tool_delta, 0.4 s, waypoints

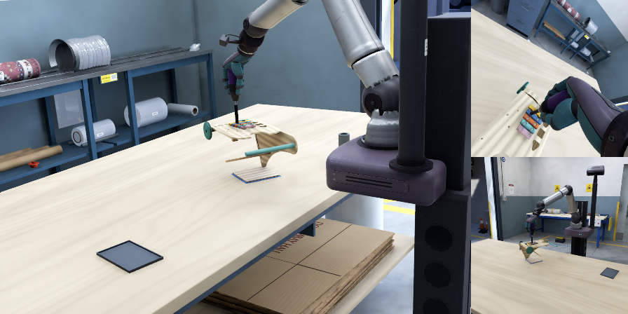R -25 337 1892, -1 100 -1, -58 0 82, 26, tips 16 25 124, 20 66 126, 4 66 125, -13 59 122, -28 61 109. Base. Camera 622, -2 28 96, 100 6 0

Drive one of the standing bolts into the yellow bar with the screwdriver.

R500500499500500500485t502535486i499478492m501489496r500500500l500500500 B500500500
